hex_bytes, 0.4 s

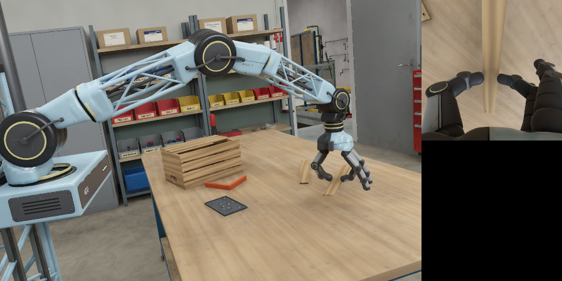R 384 429 1117, 0 100 0, 85 0 -53, 25, tips 0 -28 159, 30 96 176, 0 21 161, -30 96 176. Base. Camera 1250, -3 20 98, 99 13 0

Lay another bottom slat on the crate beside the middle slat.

8743C26917FB8059A7EE18008008008007F48048008008008007F2805800800800
